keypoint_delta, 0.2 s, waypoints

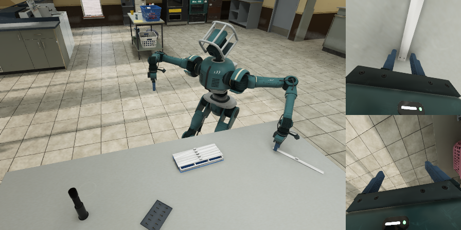R -152 738 1476, -1 100 0, 10 0 -99, 110. L 710 978 1020, 1 100 0, -71 0 -71, 37. Base. Camera 999, 0 57 82, 100 0 0

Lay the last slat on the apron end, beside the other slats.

R500500500 L501485499500500500502500498
